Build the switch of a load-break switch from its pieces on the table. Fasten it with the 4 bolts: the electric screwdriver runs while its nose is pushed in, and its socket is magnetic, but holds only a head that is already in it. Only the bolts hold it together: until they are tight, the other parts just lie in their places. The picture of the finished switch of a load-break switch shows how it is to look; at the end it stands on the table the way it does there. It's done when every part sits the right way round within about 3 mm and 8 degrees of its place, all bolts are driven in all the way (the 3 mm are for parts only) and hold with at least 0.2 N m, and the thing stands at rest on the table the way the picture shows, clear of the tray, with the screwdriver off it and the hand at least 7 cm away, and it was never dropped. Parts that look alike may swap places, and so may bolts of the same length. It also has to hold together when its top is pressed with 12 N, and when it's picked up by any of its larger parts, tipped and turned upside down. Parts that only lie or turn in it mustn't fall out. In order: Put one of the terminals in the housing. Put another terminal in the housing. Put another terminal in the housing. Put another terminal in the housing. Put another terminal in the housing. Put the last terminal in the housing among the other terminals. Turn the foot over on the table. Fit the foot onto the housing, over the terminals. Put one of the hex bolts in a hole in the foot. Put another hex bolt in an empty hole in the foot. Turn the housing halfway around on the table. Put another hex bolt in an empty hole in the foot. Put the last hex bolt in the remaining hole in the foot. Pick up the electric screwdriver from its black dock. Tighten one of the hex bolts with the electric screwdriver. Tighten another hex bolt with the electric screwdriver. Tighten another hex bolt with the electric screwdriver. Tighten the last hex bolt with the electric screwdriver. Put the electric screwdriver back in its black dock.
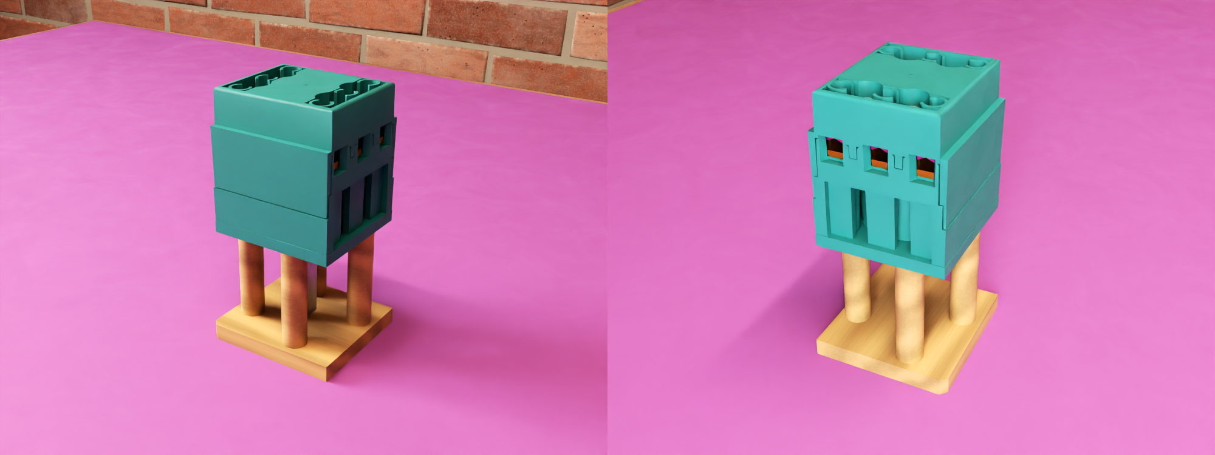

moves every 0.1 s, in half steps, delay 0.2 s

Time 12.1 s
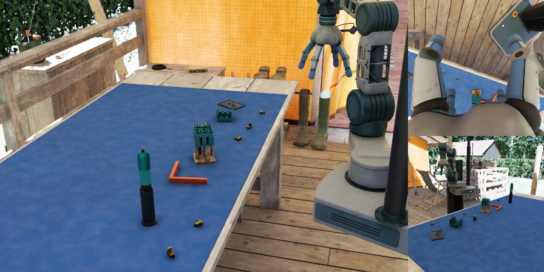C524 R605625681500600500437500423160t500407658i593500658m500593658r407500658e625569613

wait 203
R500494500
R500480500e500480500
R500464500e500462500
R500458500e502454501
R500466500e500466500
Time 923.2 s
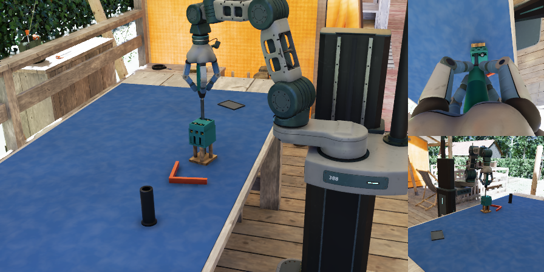C524 R495637676500600500513500401027t500480656i522500656m500526657r476500657e547564626

R500516500
hold
Rt500525484
hold
R500514500
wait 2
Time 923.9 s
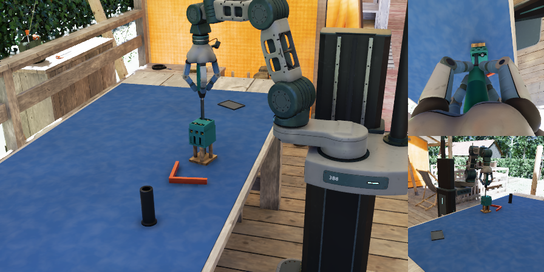C524 R495637676500600500513500401027t500480656i522500656m500526657r476500657e547564626

hold
hold
hold
hold
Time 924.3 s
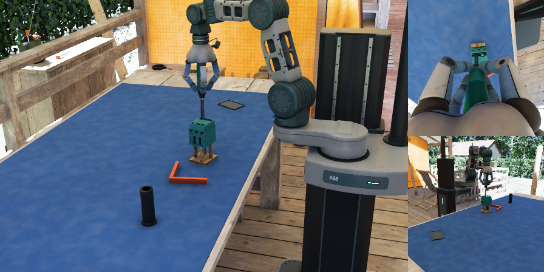C524 R495637676500600500513500401027t500480656i522500656m500526657r476500657e547564627

hold
hold
R498504499
R498494499
R500484500
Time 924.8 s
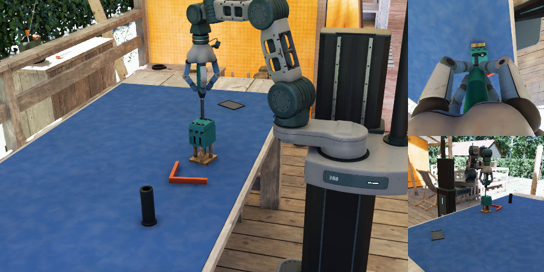C524 R495637676500600500513500401027t500480656i522500656m500526657r476500657e547564627

R501478498
R502472501
R501472496
R497480483
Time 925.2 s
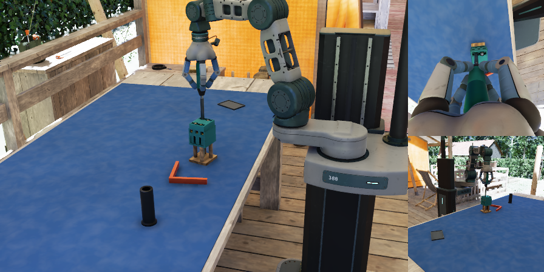C524 R495634675500600500513500401028t500480656i522500657m500526657r476500657e548564626

R494488467
R491492448
R491498441
R495504451
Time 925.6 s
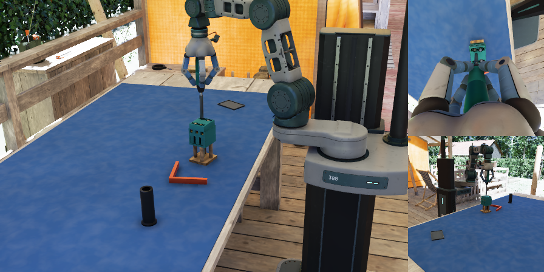C524 R494630671500600500513500401028t500480656i522500657m500526657r476500657e548563624

R498508467
hold
hold
hold
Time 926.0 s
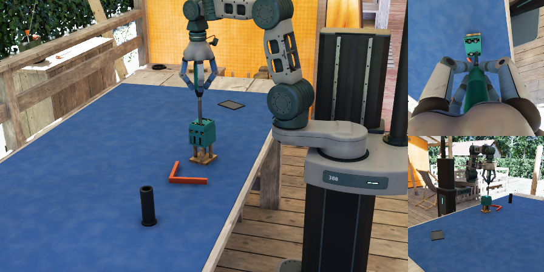C524 R493632662500600500513500401028t500480656i522500657m500526657r476500657e550562618

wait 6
R501498498
hold
hold
hold
hold
hold
R500500500
R502508501
R504512501
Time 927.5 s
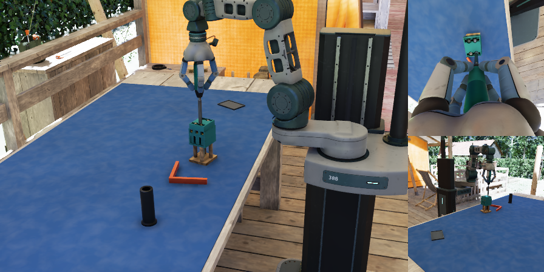C524 R493632662500600500513500401028t500480656i522500657m500526657r476500657e550562618

hold
R502502501
R500502500
R500504500
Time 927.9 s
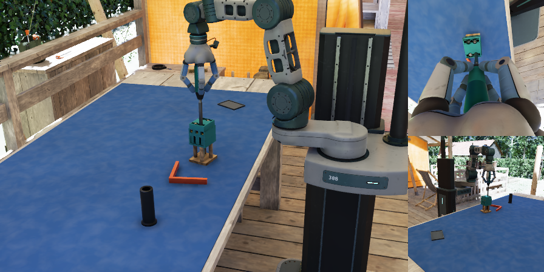C524 R494634662500600500513500401028t500480656i522500657m500526657r476500657e550562618

R501504498
R501504498
R500506500
R500508500
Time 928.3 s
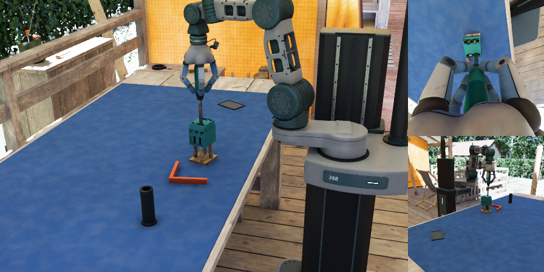C524 R494634662500600500513500401027t500480656i522500657m500526657r476500657e550562618

hold
R500506500
R500506500
R500508500
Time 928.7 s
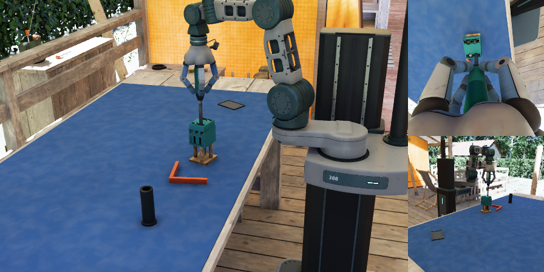C524 R494635662500600500513500401027t500480656i522500657m500526657r476500657e550562618

hold
hold
hold
hold
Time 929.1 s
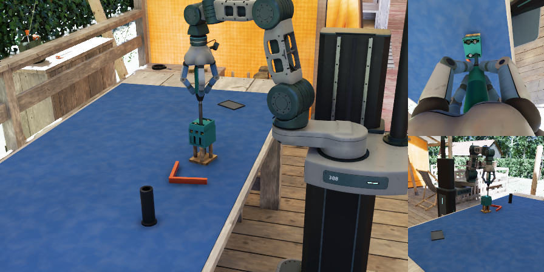C524 R494635662500600500513500401027t500480656i522500656m500526657r476500657e550562618

hold
R500506500
R500510500
R500512500
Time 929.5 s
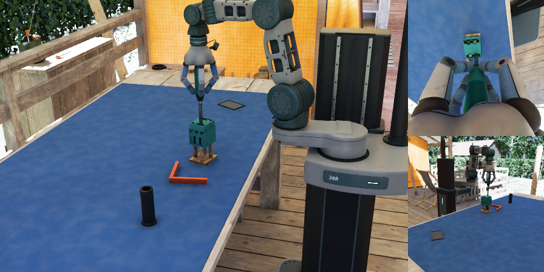C524 R494635662500600500513500401027t500480656i522500657m500526657r476500657e550562618

R500512500
hold
R501512498
hold
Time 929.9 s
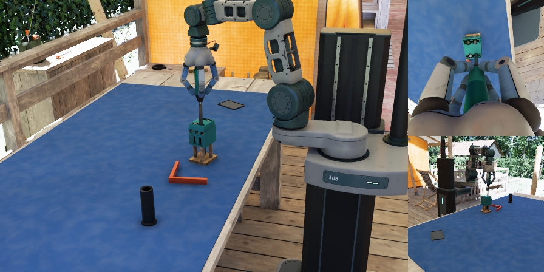C524 R494636662500600500513500401027t500480656i522500656m500526657r476500657e550562618

R500512500
R500514500
hold
Rt500525485
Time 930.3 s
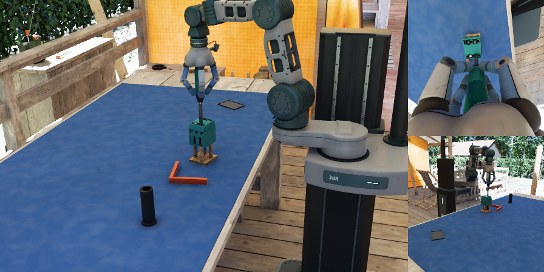C524 R494636662500600500513500401027t500480656i522500656m500526657r476500657e550562618

R498514499
hold
hold
R500514500
